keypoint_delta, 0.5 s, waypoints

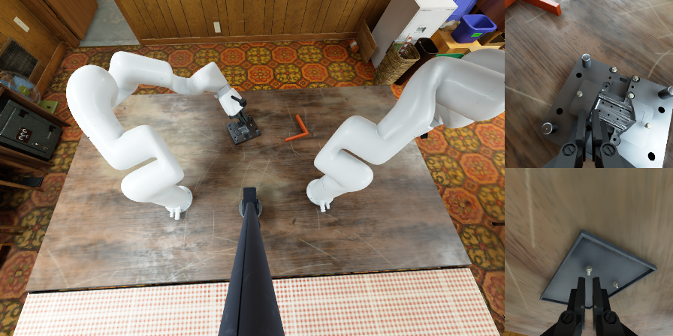R 715 742 472, -33 94 9, -27 0 -96, 8. L -51 727 559, 53 72 -44, -65 0 -76, 6. Camera 782, 0 93 36, 100 0 0

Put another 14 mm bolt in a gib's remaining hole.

R500508500501500504499500496 L498504498504500504496500496
